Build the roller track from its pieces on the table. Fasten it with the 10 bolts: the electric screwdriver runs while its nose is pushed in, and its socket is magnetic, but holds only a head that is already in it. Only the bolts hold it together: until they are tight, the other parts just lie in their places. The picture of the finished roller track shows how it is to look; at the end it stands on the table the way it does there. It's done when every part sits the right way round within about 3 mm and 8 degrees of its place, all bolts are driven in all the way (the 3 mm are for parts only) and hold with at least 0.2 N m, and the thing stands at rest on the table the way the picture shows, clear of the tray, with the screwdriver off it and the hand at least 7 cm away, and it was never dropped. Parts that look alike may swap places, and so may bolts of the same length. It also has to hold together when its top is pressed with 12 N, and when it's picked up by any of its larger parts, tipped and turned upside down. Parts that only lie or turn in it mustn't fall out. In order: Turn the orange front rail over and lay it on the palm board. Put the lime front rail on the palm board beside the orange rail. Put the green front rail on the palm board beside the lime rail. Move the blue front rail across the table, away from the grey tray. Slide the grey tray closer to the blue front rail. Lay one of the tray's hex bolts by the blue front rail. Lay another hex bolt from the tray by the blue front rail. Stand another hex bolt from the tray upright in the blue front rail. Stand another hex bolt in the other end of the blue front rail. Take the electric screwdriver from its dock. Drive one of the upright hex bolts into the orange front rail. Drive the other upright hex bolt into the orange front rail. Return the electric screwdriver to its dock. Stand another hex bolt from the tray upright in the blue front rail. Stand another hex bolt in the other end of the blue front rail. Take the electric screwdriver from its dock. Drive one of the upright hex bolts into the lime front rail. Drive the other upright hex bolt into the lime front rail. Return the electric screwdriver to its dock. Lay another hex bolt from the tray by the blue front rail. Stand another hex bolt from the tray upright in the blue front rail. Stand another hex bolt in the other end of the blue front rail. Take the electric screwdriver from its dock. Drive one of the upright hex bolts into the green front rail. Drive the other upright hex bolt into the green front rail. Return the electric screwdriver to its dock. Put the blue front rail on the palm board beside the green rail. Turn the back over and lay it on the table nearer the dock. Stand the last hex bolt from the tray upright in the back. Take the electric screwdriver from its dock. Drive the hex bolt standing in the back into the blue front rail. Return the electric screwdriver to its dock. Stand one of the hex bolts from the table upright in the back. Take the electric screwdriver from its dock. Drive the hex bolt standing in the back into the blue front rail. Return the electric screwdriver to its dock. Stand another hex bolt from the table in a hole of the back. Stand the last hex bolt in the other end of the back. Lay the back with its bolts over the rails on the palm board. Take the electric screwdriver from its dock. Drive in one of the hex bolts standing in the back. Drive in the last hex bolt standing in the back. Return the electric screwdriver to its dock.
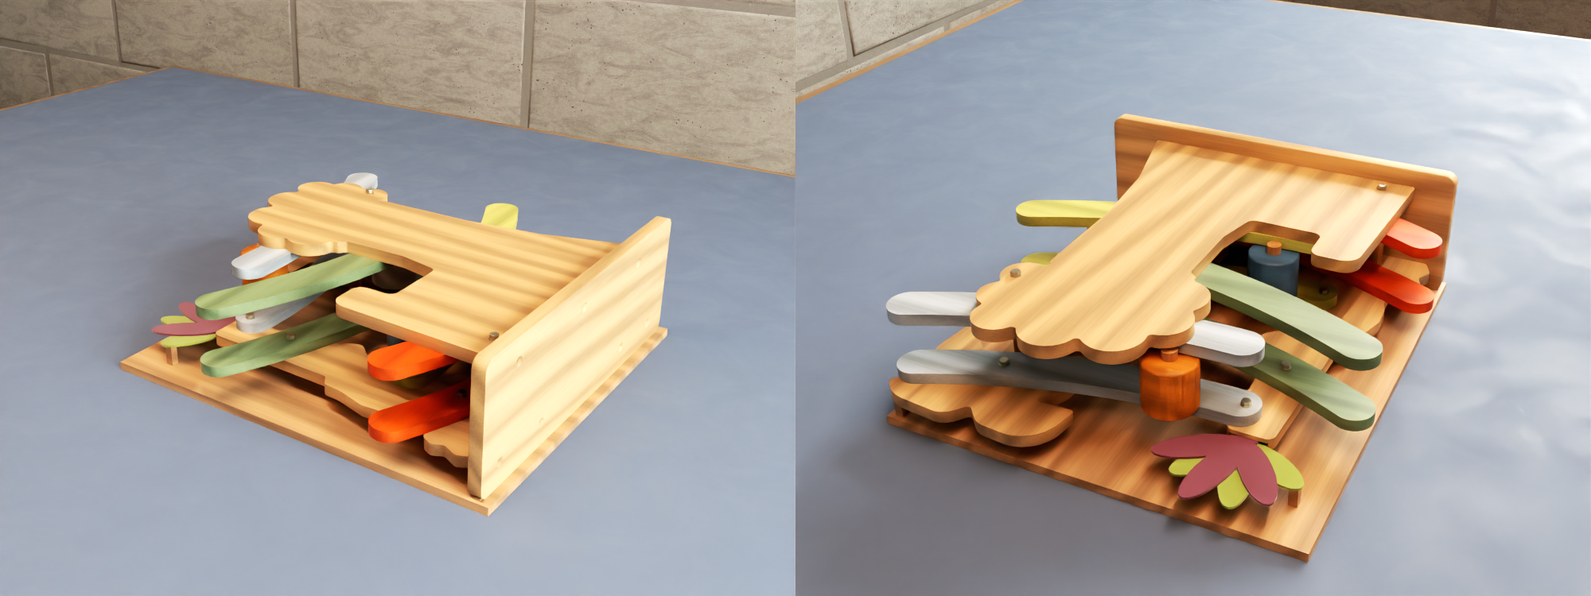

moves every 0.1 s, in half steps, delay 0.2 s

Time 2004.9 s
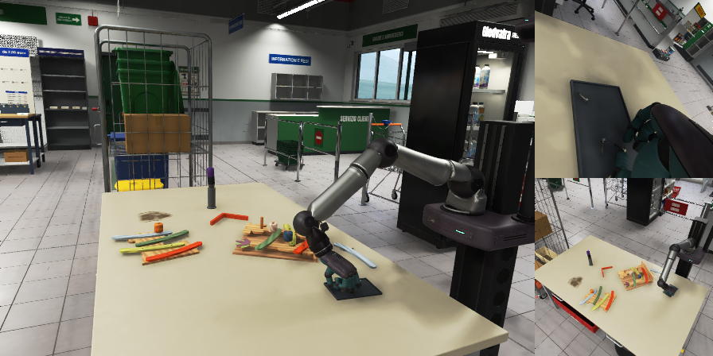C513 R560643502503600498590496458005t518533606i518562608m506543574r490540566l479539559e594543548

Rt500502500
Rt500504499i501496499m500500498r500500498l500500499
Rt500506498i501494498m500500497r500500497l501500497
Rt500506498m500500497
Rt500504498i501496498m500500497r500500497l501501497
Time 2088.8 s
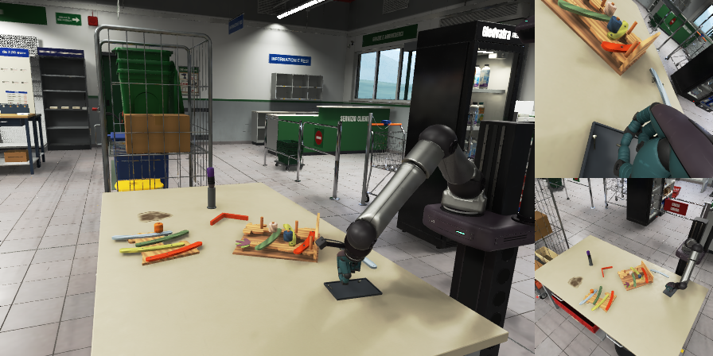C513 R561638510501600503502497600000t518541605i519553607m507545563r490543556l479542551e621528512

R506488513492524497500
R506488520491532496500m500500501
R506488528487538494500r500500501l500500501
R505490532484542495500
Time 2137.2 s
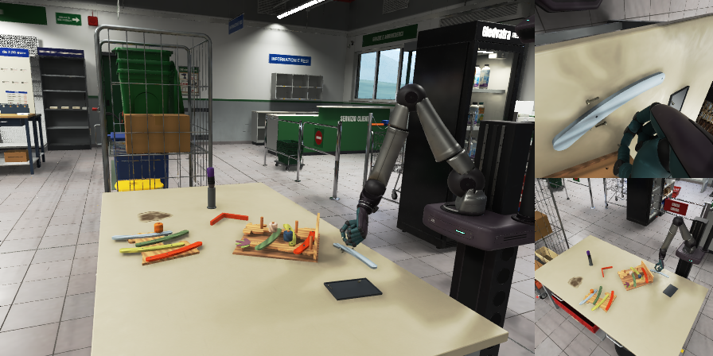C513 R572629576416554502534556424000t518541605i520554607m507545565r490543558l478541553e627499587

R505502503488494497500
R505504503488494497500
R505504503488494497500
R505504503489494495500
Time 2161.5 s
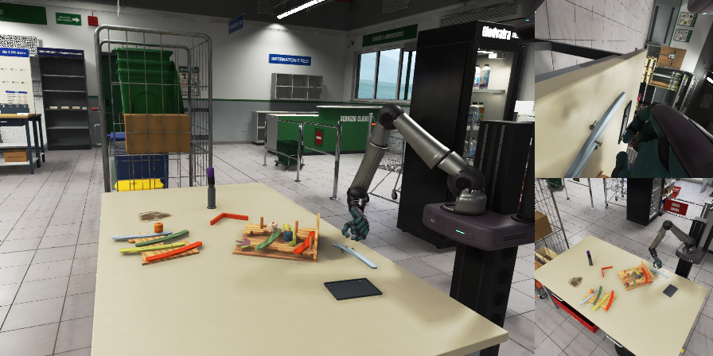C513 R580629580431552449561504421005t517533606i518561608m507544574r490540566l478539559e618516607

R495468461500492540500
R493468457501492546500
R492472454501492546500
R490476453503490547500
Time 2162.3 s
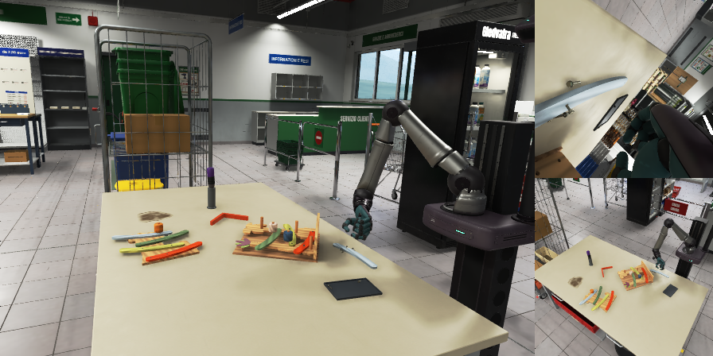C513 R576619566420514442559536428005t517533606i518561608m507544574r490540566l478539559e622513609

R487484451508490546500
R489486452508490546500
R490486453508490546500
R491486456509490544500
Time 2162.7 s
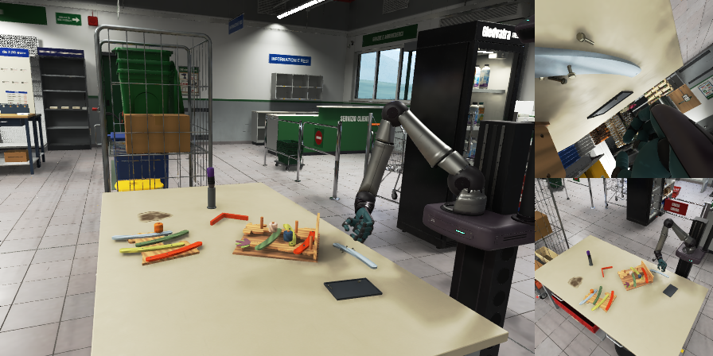C513 R573615557422495437550554433005t517533606i518561608m507544574r490540566l478539559e622514609

R493486457511490545500
R493486457512490544500
R494488458512490544500
R493488457512490544500
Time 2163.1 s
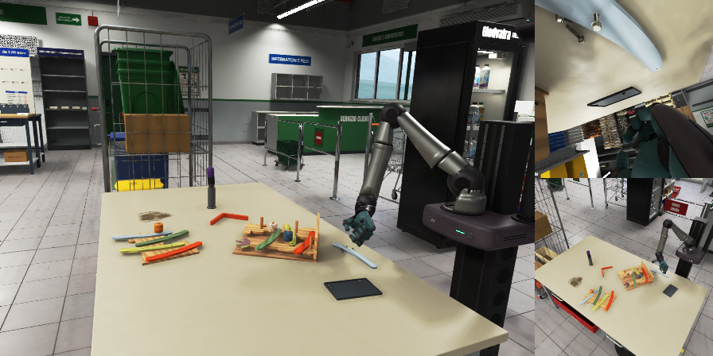C513 R572612549429479432537571440005t517533606i518561608m507544574r490540566l478539559e620516610

R491490458512490544500
R491488458514488545500
R493488460514488545500
R496490462515488543500
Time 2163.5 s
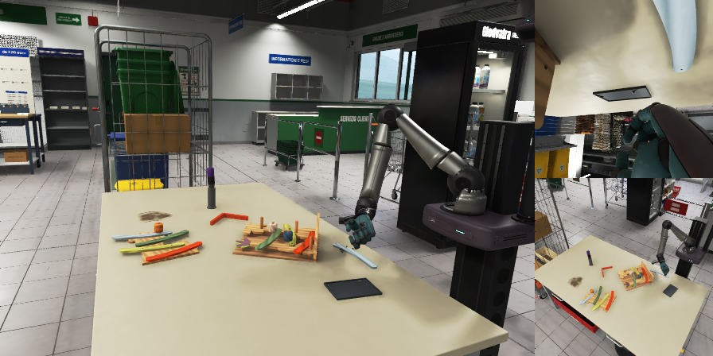C513 R570610542441468426521582447005t517533606i518561608m507544574r490540566l478539559e618518610

R497490465513488542500
R496494466515488543500
R495494468515486543500
R496496469515486543500
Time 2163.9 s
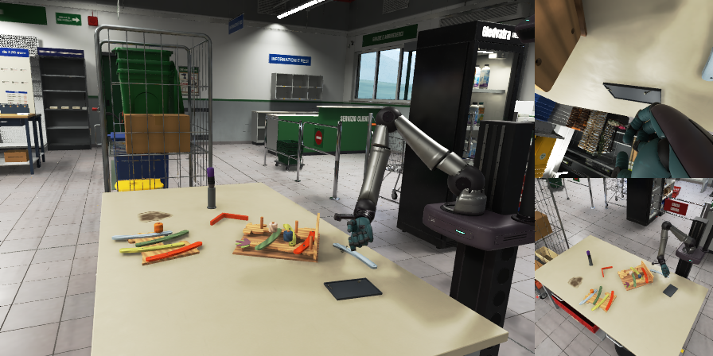C513 R570608535456461419502590456005t517533606i518561608m507544574r490540566l478539559e616520609

R498496470515486543500
R498496470515486543500
R497496472515486543500
R498496474514484540500
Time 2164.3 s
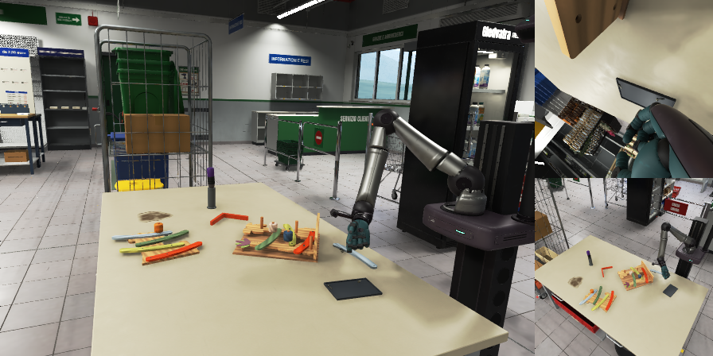C513 R570608529474460412482591463005t517533606i518561608m507544574r490540566l478539559e614522608

R498498477514484540500
R498500477514484540500
R498500477516484542500
R498498477516482542500
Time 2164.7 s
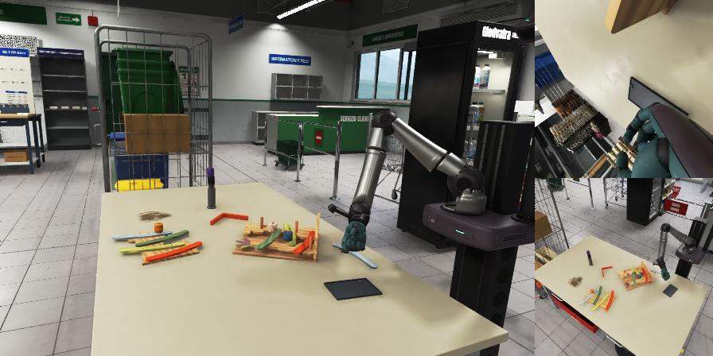C513 R570608525492463407463587469005t517533606i518561608m507544574r490540566l478539559e612523606

R497498479516482542500
R496500481513482542500
R498502482513482542500
R498504484514480540500
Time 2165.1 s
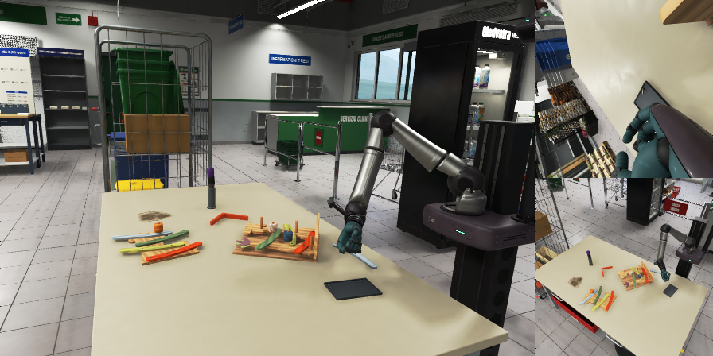C513 R570608521510472404445578471005t517533606i518561608m507544574r490540566l478539559e611523604

R498502484514480540500
R498502484512480539500
R500502486512478539500
R502502487512478539500
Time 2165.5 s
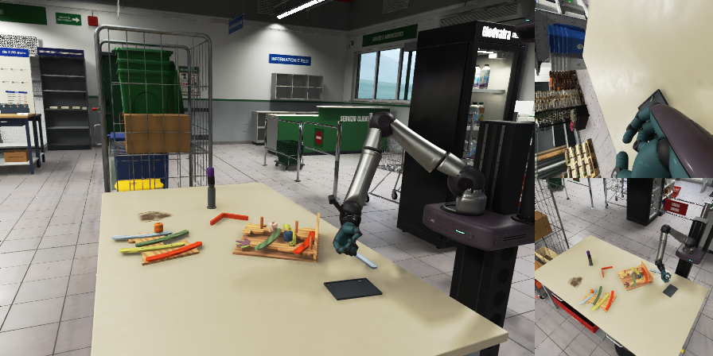C513 R570609518527485405431566470005t517533606i518561608m507544574r490540566l478539559e609524602

R503502488512478539500
R503504488511478541500
R500504488511476541500
R500506488511476538500
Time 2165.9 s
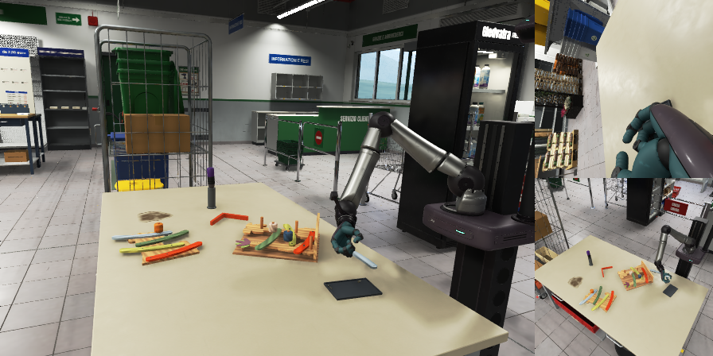C513 R570611516541500409421551464005t517533606i518561608m507544574r490540566l478539559e608523600

R500504488511474538500
R502504489511474538500
R501504491510474540500
R500504493509474537500
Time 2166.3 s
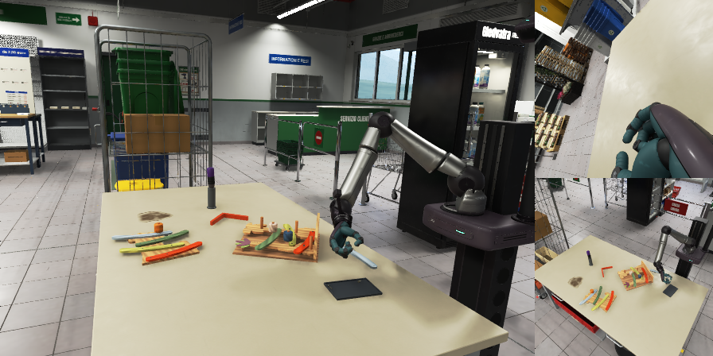C513 R570612514551515415418537456005t517533606i518561608m507544574r490540566l478539559e607524598

R500504493509472537500
R502506494507472536500
R502508494507472536500
R504508493507470536500
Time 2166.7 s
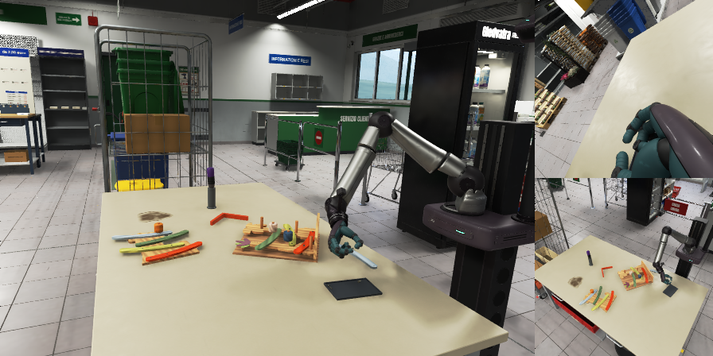C513 R571614513560534427420519443005t517533606i518561608m507544574r490540566l478539559e606523595

R502508494507470536500
R502510494507470536500
R501510496506470535500
R503510495506468535500
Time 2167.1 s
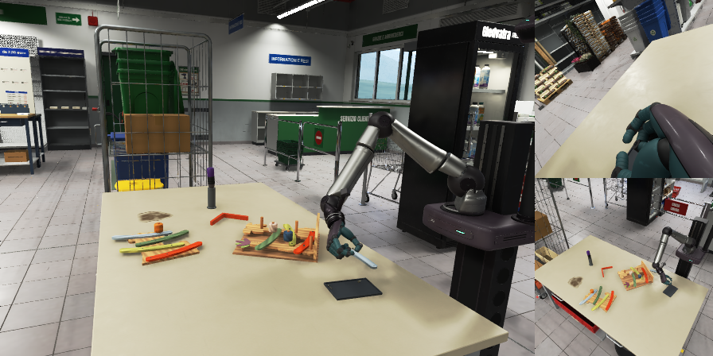C513 R571616513562548438427507432005t517533606i518561608m507544574r490540566l478539559e605523593

R502508497504468534500
R505510496504466534500
R504510498502466533500
R506510499502466533500
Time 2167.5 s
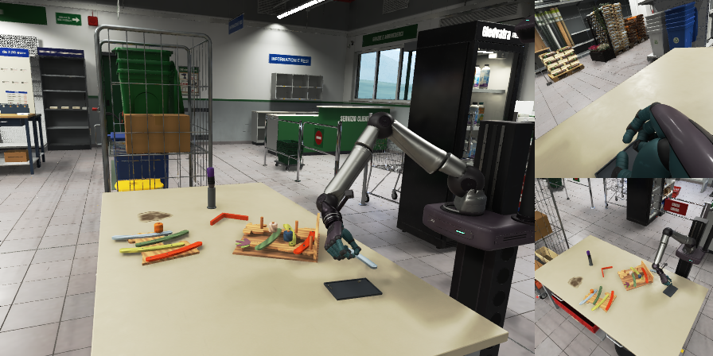C513 R571619512561565454443495418005t517533606i518561608m507544574r490540566l478539559e604524589

R504512501502466533500
R506512499504464531500
R506514499502464530500
R506512499502464530500
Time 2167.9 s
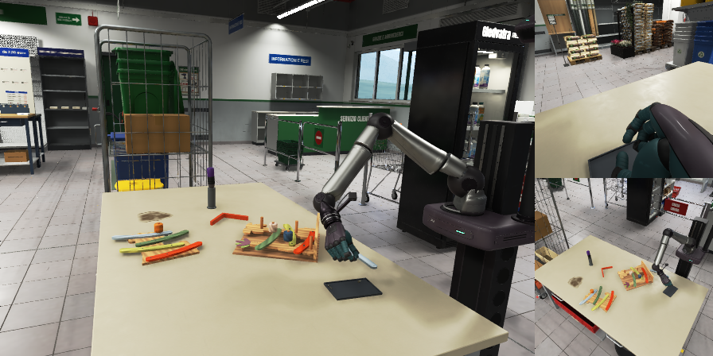C513 R571622513555577467464487408005t517533606i518561608m507544574r490540566l478539559e603524587

R506514499500462529500
R507512500500462529500
R507514500501462527500
R509514501500462526500
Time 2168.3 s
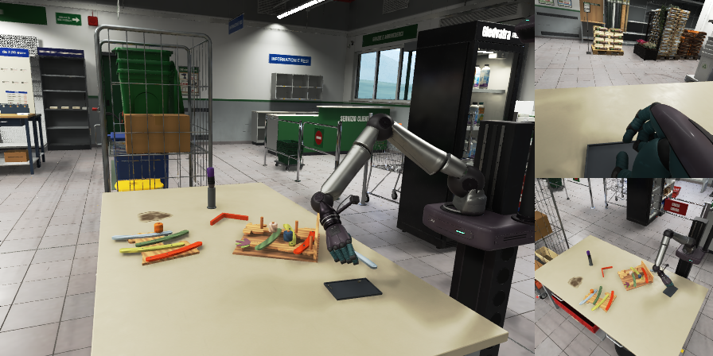C513 R572624513548585478484484403005t517533606i518561608m507544574r490540566l478539559e602525584

R506514502500460526500
R507514504498460525500
R508514503498460525500
R508516503499460523500
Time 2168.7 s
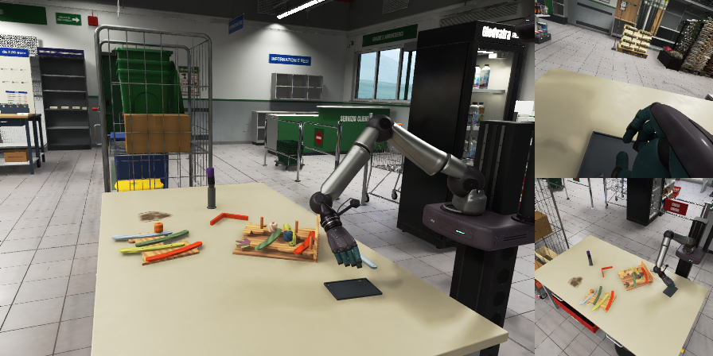C513 R572627514538592488510483402005t517533606i518561608m507544574r490540566l478539559e601525582

R508516503499458523500
R509516504497458522500
R509512504498464518500
R505506503498478511500
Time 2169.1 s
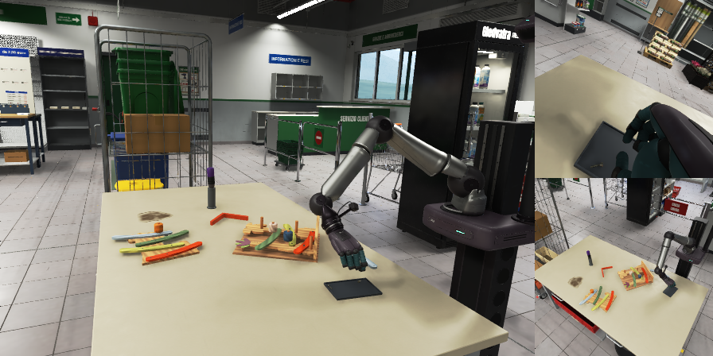C513 R573631514525597496539486409005t517533606i518561608m507544574r490540566l478539559e599527578

hold
R502500501
hold
hold
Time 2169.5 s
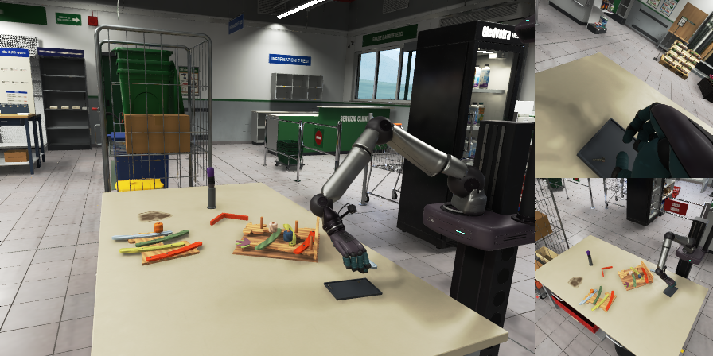C513 R573632515521598497548487413005t517533606i518561608m507544574r490540566l478539559e599527577

hold
R503502502499490504500e500498488
R504508505498476511500
R507512504496462517500
R508514505495458518500
R510514507496456517500
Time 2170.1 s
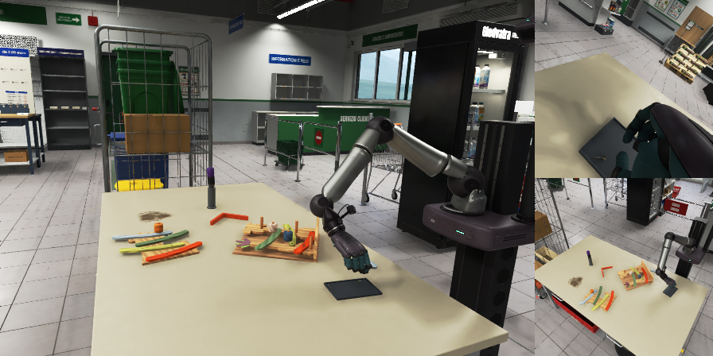C513 R574633515516599498558489420005t517533606i518561608m507544574r490540566l478539559e599527575

R510516507496458517500
R509516504496462514500
R508518503498468511500
R507516504498478506500
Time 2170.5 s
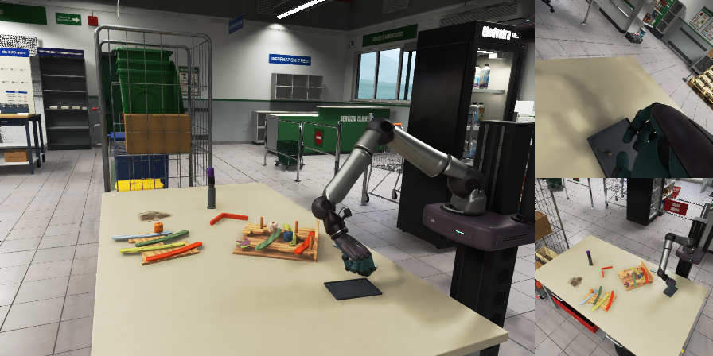C513 R575636516508600499576493435005t517533606i518561608m507544574r490540566l478539559e598528574

R505514503499486504500
hold
hold
hold
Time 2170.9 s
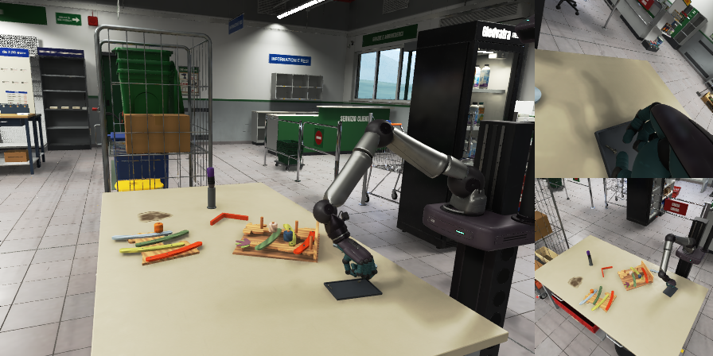C513 R575639516504600498584496446005t517533606i518561608m507544574r490540566l478539559e597529572

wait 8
R502500501
R502504501500504500500
R502510504500508500500
R503516507500512500500
R504520508500514500500
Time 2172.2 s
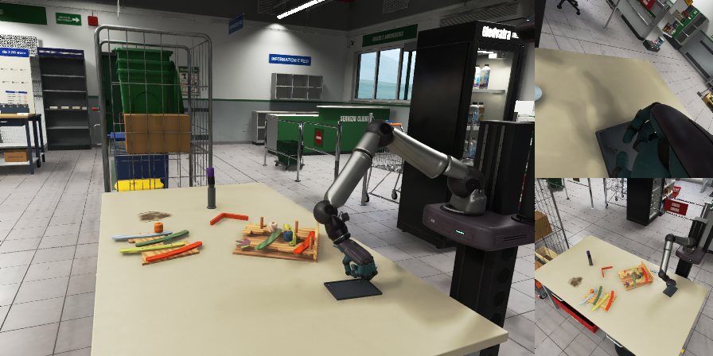C513 R575639517504600499583496444005t517533606i518561608m507544574r490540566l478539559e597529572

R504518505
R503512502500506500500
R506506499
R511504498
